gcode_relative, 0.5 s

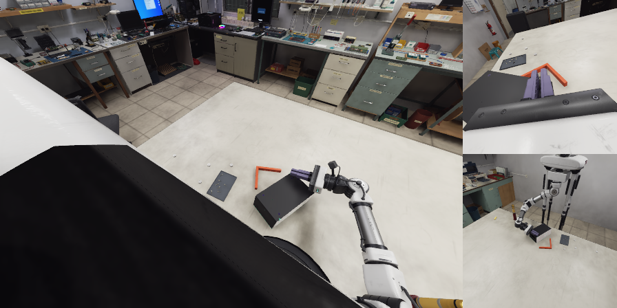R 710 40 122, -7 97 -25, 100 7 0, 6. Base. Head 35 50. Camera 233 44 711, 53 37 -77, 57 -82 0

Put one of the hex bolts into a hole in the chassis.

G91 G1 X0.1 Y0.1 Z-2.6 A0.0 B0.0 C0.0 S0.0
